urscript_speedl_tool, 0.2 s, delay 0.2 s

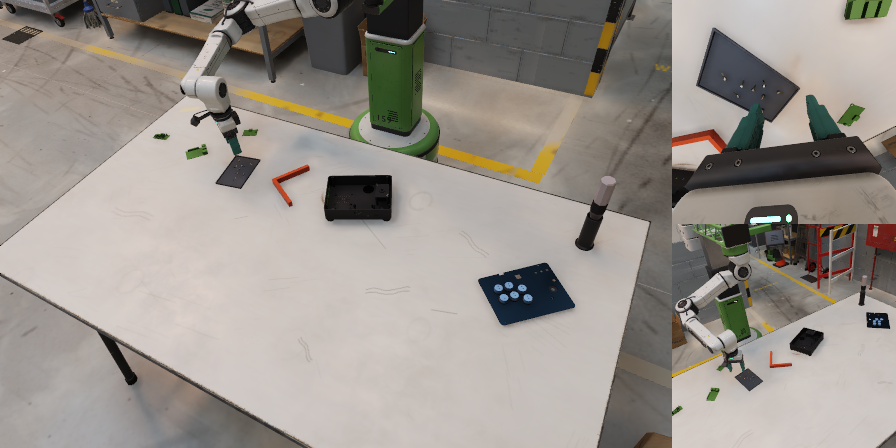R -443 1063 1398, 5 100 5, -44 -3 90, 60. Base. Camera 1897, -7 73 68, 100 9 0

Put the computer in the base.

speedl(in_tool([0.123, 0.165, 0.003, 0.03, 0.06, 0.19]), a=5)
rq_move(92)
set_base([0.000, 0.000, 0.00])
